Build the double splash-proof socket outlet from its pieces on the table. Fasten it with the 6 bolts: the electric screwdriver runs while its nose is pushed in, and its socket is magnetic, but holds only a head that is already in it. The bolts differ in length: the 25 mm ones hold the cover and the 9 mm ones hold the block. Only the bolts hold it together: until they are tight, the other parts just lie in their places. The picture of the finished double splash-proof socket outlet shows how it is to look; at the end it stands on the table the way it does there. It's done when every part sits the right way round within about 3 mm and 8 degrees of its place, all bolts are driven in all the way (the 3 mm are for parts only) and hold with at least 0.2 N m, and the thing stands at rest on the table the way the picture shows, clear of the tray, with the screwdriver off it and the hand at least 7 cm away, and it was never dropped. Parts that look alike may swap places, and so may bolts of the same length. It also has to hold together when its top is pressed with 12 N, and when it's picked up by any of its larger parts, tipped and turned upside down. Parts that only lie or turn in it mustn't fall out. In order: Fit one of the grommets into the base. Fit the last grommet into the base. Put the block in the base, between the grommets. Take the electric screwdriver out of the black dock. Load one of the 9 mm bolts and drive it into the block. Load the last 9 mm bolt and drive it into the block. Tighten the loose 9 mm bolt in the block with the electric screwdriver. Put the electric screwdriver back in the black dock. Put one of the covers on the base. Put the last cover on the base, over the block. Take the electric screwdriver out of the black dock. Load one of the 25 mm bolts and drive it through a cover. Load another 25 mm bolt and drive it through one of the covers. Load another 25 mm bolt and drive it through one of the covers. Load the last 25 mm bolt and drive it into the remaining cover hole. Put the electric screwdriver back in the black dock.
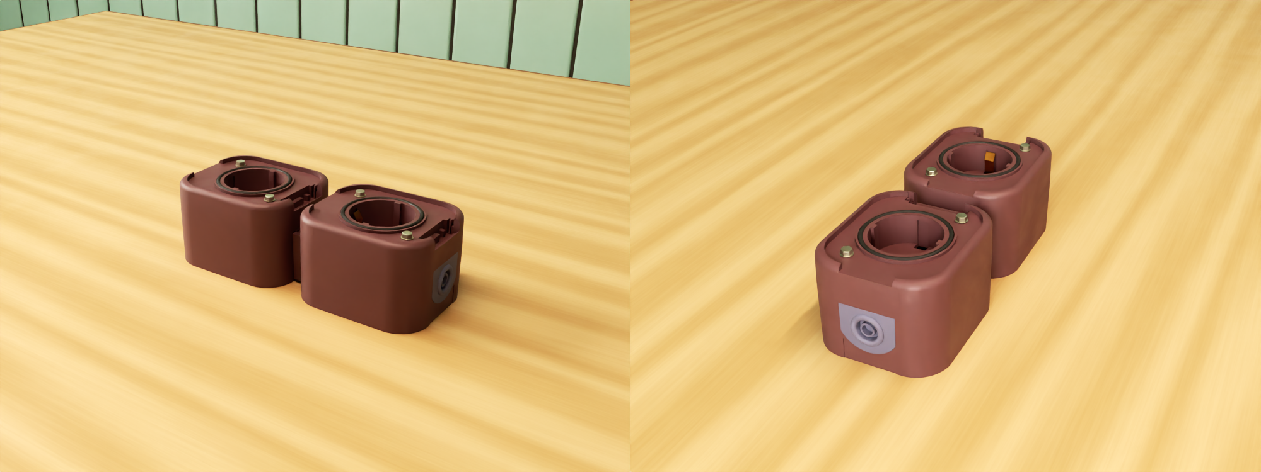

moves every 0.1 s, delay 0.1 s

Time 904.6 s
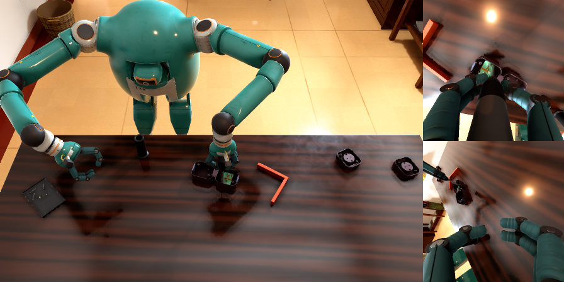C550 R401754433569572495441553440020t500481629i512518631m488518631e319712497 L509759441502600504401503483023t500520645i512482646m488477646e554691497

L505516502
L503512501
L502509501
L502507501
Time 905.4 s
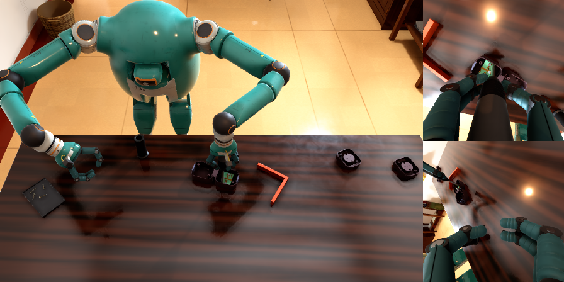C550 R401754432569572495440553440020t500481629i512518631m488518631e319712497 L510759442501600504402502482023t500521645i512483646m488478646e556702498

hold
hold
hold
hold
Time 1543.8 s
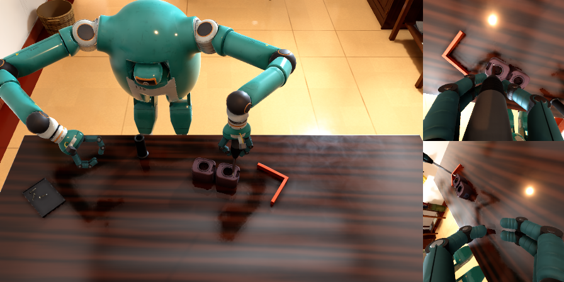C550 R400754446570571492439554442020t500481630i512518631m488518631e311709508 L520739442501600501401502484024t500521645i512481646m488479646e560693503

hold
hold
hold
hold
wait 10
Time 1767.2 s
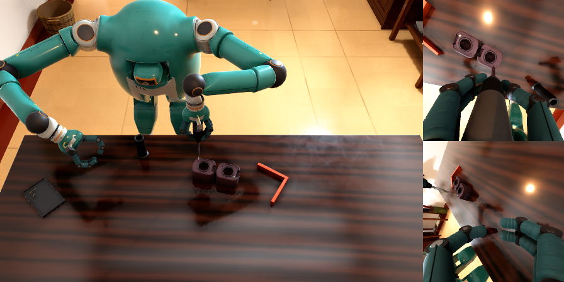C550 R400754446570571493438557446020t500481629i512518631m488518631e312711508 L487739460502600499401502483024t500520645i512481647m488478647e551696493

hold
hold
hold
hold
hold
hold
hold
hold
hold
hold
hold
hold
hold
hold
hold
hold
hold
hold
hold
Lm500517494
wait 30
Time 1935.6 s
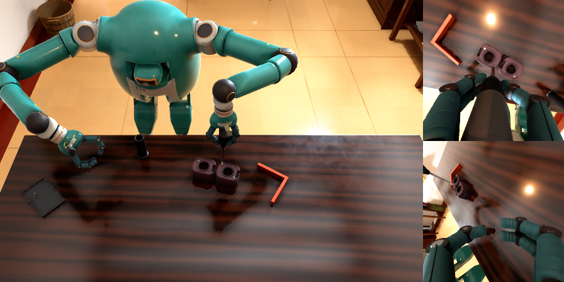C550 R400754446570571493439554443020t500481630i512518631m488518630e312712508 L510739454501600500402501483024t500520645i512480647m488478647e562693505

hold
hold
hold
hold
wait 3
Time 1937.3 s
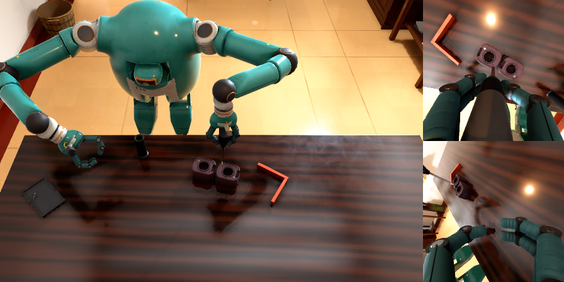C550 R400754446570571493439554443020t500481630i512518631m488518630e312712508 L510739454501600500402501483024t500520645i512480647m488478647e562693505

hold
hold
hold
hold
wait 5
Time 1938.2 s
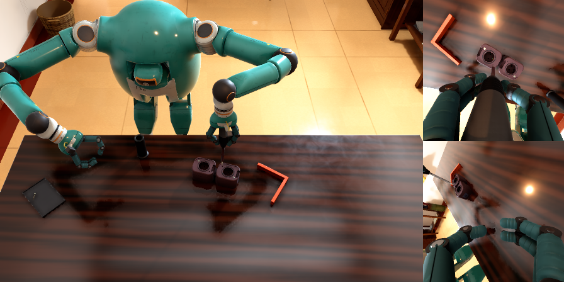C550 R400754446570571493439554443020t500481630i512518631m488518630e312712508 L510739454501600500402501483024t500520645i512480647m488478647e562693505

hold
hold
hold
hold
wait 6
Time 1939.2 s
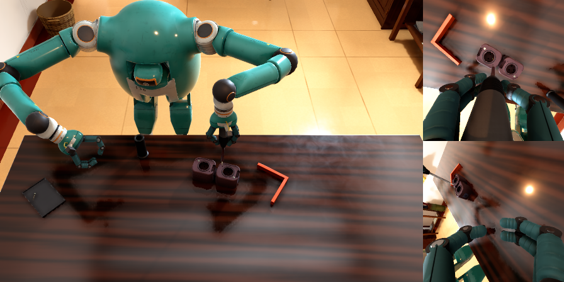C550 R400754446570571493439554443020t500481630i512518631m488518630e312712508 L510739454501600500402501483024t500520645i512480647m488478647e562693505

hold
hold
hold
hold
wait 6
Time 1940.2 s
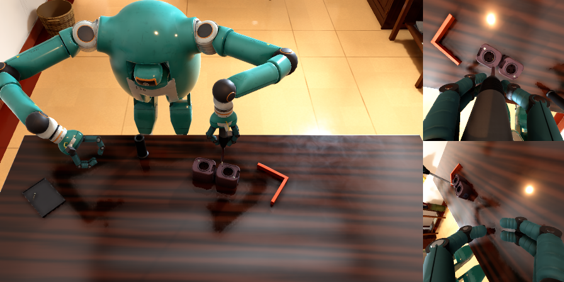C550 R400754446570571493439554443020t500481630i512518631m488518630e312712508 L510739454501600500402501483024t500520645i512480647m488478647e562693505

hold
hold
hold
hold
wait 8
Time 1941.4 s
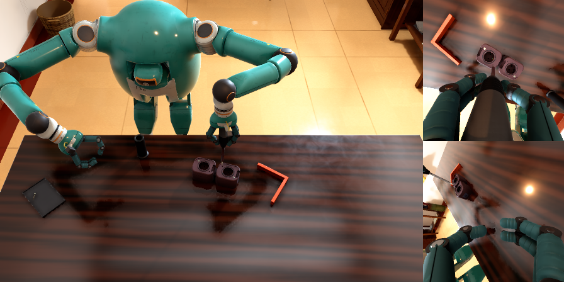C550 R400754446570571493439554443020t500481630i512518631m488518630e312712508 L510739454501600500402501483024t500520645i512480647m488478647e562693505

hold
hold
hold
hold
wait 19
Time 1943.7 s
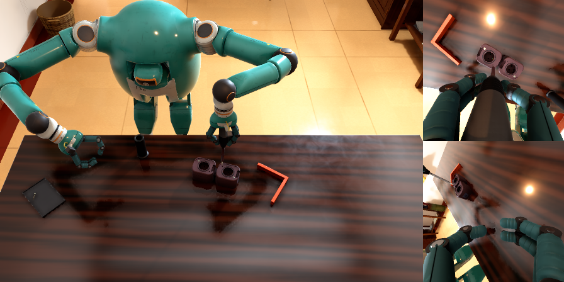C550 R400754446570571493439554443020t500481630i512518631m488518630e312712508 L510739454501600500402501483024t500520645i512480647m488478647e562693505

hold
hold
hold
hold
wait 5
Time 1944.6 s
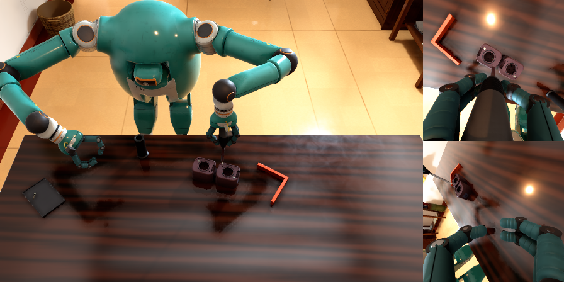C550 R400754446570571493439554443020t500481630i512518631m488518630e312712508 L510739454501600500402501483024t500520645i512480647m488478647e562693505

hold
hold
hold
hold
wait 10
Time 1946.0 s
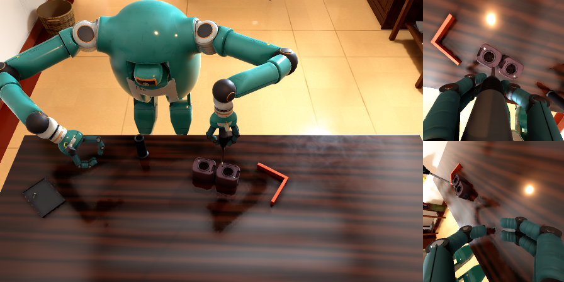C550 R400754446570571493439554443020t500481630i512518631m488518630e312712508 L510739454501600500402501483024t500520645i512480647m488478647e562693505

hold
hold
hold
hold
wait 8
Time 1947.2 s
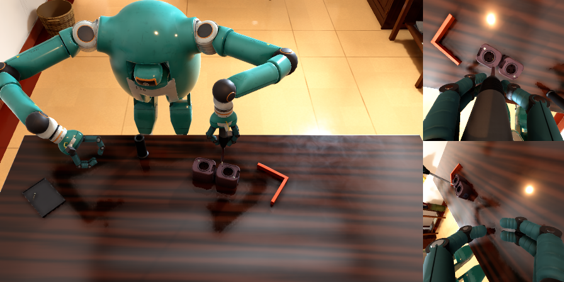C550 R400754446570571493439554443020t500481630i512518631m488518630e312712508 L510739454501600500402501483024t500520645i512480647m488478647e562693505

hold
hold
hold
hold
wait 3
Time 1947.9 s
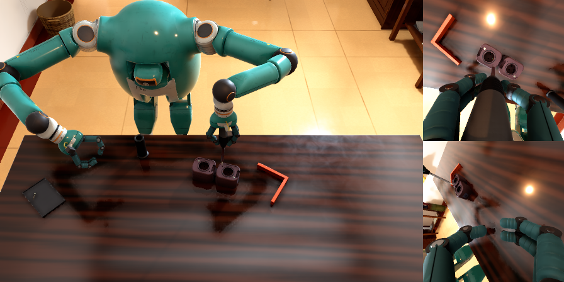C550 R400754446570571493439554443020t500481630i512518631m488518630e312712508 L510739454501600500402501483024t500520645i512480647m488478647e562693505

hold
hold
hold
hold
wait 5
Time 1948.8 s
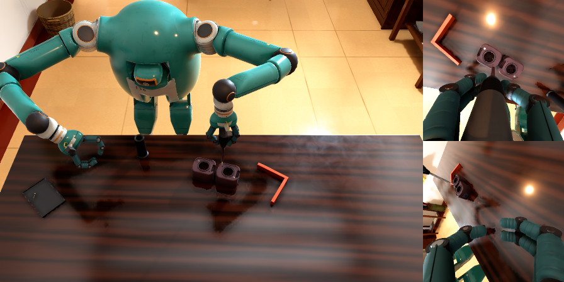C550 R400754446570571493439554443020t500481630i512518631m488518630e312712508 L510739454501600500402501483024t500520645i512480647m488478647e562693505

hold
hold
hold
hold
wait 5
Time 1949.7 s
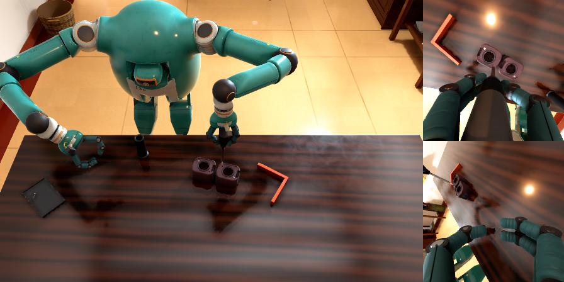C550 R400754446570571493439554443020t500481630i512518631m488518630e312712508 L510739454501600500402501483024t500520645i512480647m488478647e562693505

hold
hold
hold
hold
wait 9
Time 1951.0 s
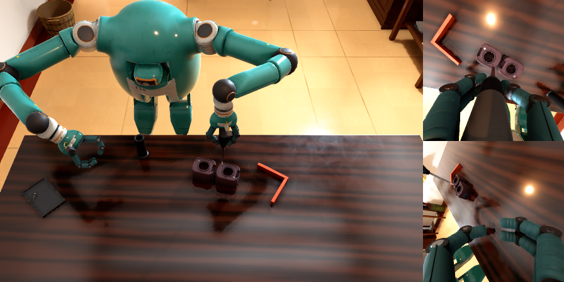C550 R400754446570571493439554443020t500481630i512518631m488518630e312712508 L510739454501600500402501483024t500520645i512480647m488478647e562693505

hold
hold
hold
hold
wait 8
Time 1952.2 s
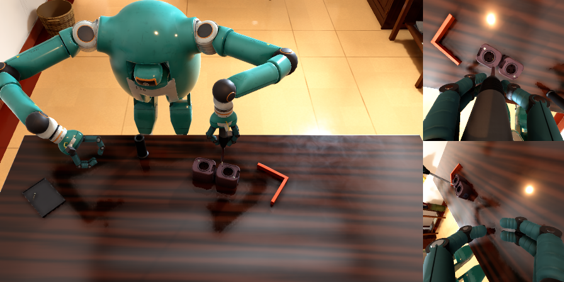C550 R400754446570571493439554443020t500481630i512518631m488518630e312712508 L510739454501600500402501483024t500520645i512480647m488478647e562693505

hold
hold
hold
hold
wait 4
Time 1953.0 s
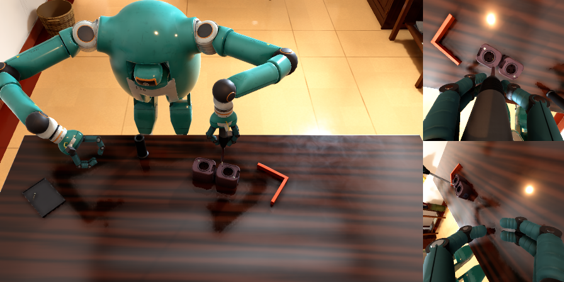C550 R400754446570571493439554443020t500481630i512518631m488518630e312712508 L510739454501600500402501483024t500520645i512480647m488478647e562693505

hold
hold
hold
hold
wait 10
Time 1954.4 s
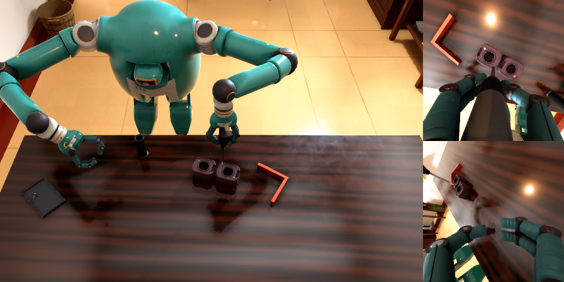C550 R400754446570571493439554443020t500481630i512518631m488518630e312712508 L510739454501600500402501483024t500520645i512480647m488478647e562693505

hold
hold
hold
hold
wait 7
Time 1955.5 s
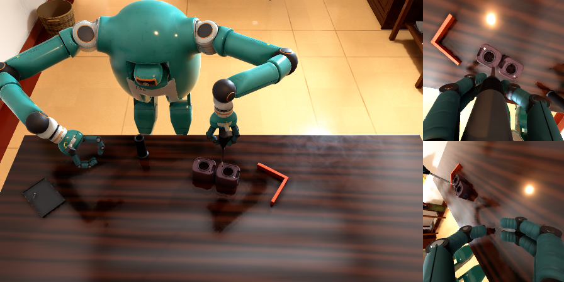C550 R400754446570571493439554443020t500481630i512518631m488518630e312712508 L510739454501600500402501483024t500520645i512480647m488478647e562693505

hold
hold
hold
hold
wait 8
